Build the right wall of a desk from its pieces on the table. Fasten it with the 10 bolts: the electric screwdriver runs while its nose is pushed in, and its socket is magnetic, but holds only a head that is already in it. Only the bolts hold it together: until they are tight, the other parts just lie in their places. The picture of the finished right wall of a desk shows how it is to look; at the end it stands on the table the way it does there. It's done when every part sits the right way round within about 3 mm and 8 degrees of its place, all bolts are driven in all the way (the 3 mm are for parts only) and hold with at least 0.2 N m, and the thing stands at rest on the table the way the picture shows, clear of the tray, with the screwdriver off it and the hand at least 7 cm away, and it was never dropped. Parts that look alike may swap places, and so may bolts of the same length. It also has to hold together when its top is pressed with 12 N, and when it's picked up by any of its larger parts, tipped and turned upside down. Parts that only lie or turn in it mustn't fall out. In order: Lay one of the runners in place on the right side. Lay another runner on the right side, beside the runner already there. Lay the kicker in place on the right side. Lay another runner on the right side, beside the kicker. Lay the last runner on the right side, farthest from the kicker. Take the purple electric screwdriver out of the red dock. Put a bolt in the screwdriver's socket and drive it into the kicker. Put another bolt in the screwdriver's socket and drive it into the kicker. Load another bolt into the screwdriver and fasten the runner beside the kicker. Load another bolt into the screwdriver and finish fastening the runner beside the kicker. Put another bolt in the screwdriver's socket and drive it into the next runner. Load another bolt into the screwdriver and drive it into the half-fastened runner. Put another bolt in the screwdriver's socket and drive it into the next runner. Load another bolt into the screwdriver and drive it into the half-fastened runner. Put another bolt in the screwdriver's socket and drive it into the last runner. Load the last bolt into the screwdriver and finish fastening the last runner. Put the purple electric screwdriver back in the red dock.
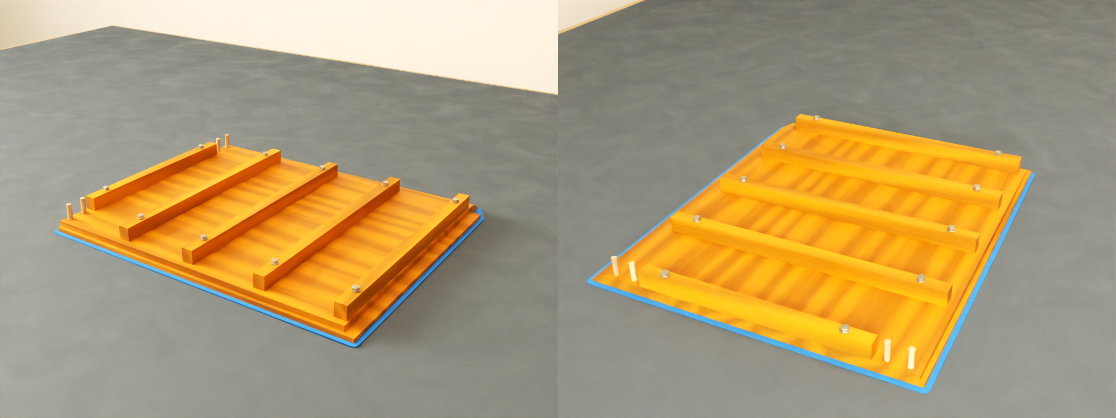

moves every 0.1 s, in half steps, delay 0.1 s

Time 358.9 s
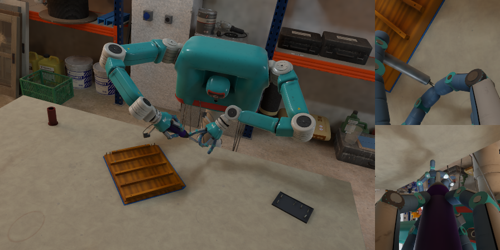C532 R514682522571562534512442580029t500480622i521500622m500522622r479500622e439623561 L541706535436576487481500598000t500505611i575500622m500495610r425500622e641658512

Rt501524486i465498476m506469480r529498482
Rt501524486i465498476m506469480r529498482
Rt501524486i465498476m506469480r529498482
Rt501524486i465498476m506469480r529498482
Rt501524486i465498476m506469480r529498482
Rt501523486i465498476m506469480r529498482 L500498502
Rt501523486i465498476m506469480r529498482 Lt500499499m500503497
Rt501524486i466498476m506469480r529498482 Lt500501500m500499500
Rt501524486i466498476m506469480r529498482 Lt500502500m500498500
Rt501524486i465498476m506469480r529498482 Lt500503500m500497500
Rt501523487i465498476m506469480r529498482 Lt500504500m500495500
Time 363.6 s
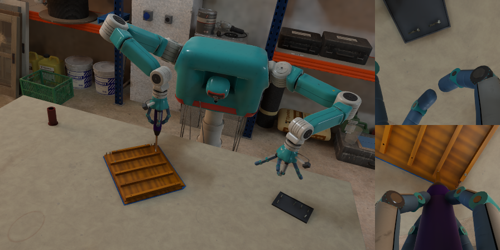C532 R492680533501600499487501599029t500480622i521500622m500522622r479500622e439596572 L623700484486599496497496400008t500511611i595500610m500489611r405500610e687637530

Rt501524486i465498475m506468480r529498482 L554528465511440491500
Rt501524486i465498475m506468480r529498482 L556538463509438489500
Rt501524486i465498475m506468480r530498482 L563550458507432486500
Rt501524486i465498475m506468480r530498482 L552556463503442488500
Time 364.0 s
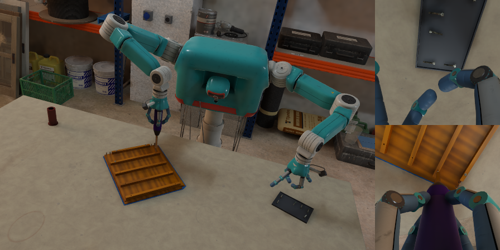C532 R492680533501600499487501599029t500480622i521500622m500522622r479500622e439596572 L636709475496600500544502410008t500511611i595500610m500489611r405500610e685640528

Rt501524486i465498475m506468480r529498482 L538556476500460492500
Rt501524486i465498475m506468480r530498482 L519544489500478496500
Rt501524486i465498475m506468480r530498482 L506528498
Rt501524486i465498475m506468480r530498482 L500512502
